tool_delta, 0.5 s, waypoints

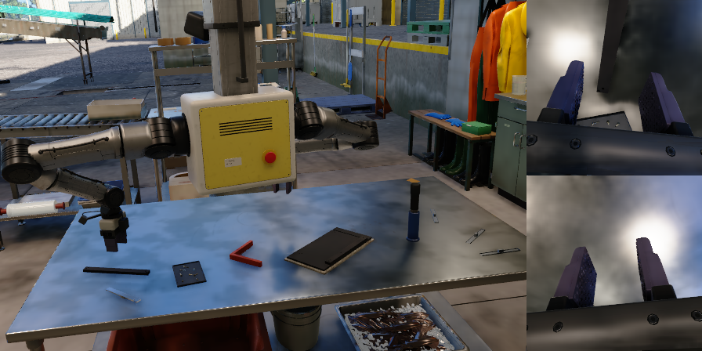R 45 670 1886, 0 100 0, -93 0 38, 42. L -535 709 1525, 0 100 0, 19 0 98, 56. Base. Camera 819, -2 31 95, 100 5 0

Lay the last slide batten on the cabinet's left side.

R500500500500500500500 L504497593501499500488
